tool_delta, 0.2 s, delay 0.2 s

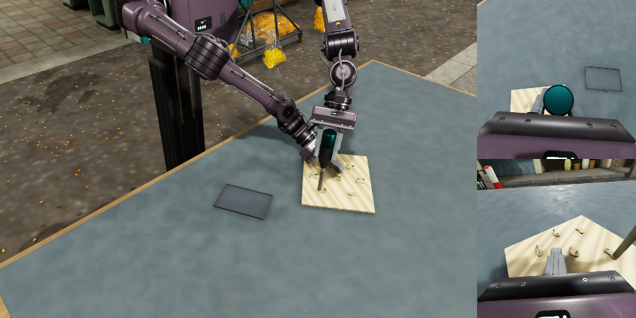R 302 750 863, 70 47 -55, -62 0 -79, 0. L 225 620 772, -20 82 -54, -94 0 35, 35. Base. Camera 772, 0 64 77, 100 1 0

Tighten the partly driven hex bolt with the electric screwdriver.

R492501502500497499500 L502498496500500500465 B500500500
